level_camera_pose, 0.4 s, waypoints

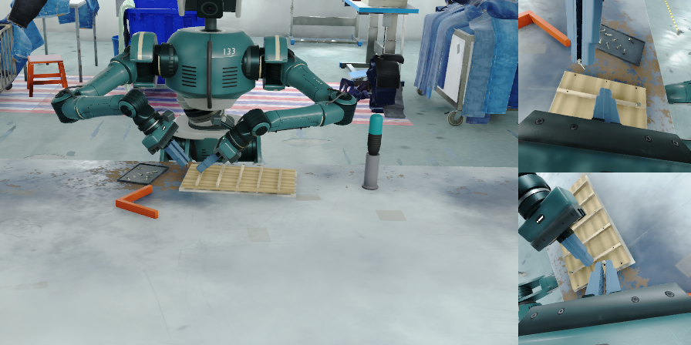R -192 631 1763, 63 77 4, -29 29 -91, 6. L -144 665 1803, -74 68 5, 7 1 100, 0. Base. Camera 705, 1 35 94, 100 -3 0
R452658691563577504471529409006 L464666701426568505507501600000 B500500500

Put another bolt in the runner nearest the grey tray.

R459661686569572493491498400000 L464667701427568506508499600000 B501500501
